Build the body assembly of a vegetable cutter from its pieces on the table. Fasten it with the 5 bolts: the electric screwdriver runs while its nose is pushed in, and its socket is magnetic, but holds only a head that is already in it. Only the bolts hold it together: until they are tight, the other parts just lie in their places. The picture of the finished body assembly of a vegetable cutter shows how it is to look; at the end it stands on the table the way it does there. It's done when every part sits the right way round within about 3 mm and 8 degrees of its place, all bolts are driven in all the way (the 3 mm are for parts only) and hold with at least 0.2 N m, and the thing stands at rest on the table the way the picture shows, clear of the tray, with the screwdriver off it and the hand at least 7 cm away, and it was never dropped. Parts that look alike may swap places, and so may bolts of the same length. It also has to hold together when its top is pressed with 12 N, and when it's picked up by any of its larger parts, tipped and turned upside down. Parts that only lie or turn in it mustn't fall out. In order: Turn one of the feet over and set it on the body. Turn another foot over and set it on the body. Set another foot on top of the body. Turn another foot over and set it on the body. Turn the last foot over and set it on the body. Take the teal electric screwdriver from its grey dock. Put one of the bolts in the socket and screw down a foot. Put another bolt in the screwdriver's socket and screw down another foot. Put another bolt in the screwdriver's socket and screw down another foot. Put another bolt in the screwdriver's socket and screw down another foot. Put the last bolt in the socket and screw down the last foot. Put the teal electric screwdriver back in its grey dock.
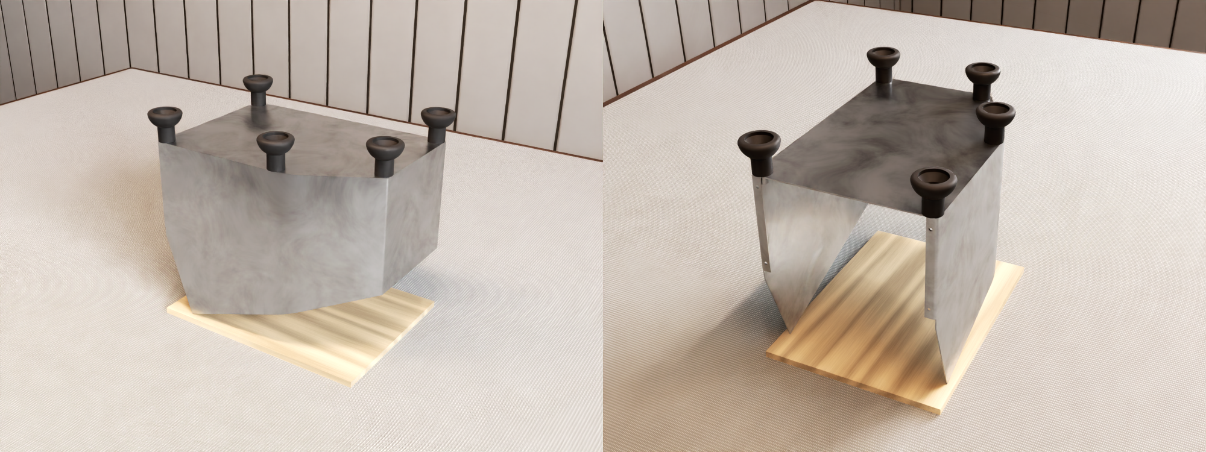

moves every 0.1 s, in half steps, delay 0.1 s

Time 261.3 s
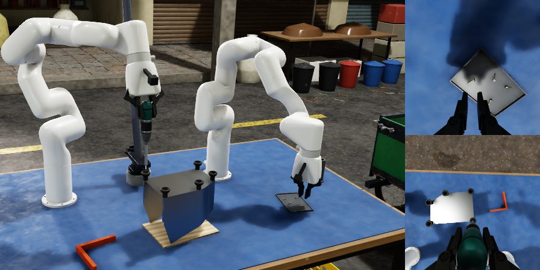C520 R466618622519592467412501453035e358584680 L611706674500600500416500554016e545581722

R500522500 L501500498500512500500
R500530500 L503500497500520500500
R498528499 L503500497500526500500
R497520500 L501500496500532500500
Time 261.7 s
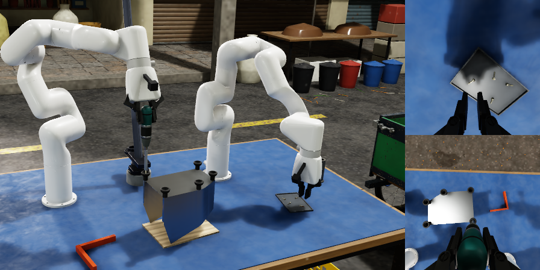C520 R466623622519592467412501453035e357584681 L612706674500600500422500562016e545581722

R499510502 L501498496500536500500
R502502501 L501498496500536500500
L503500497500536500500
L502500494500536500500
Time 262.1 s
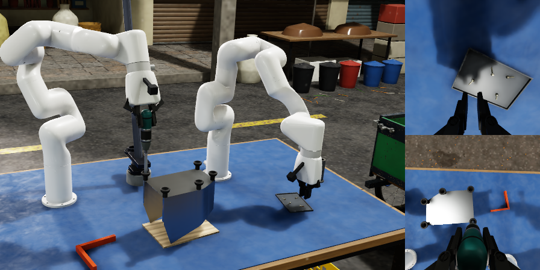C520 R466625622519592467412501453035e356584681 L612706673500600500440500580016e546581722

L504500495500536500500
L504500495500536500500
L501502496500538500500
L501500496500536500500
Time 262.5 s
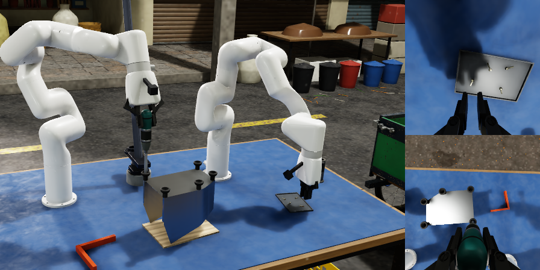C520 R466625622519592467412501453035e356584681 L613706672500600500463500593016e546581721

L503500497500534500500
L503500497500532500500
L501500496500528500500
L503500497500520500500
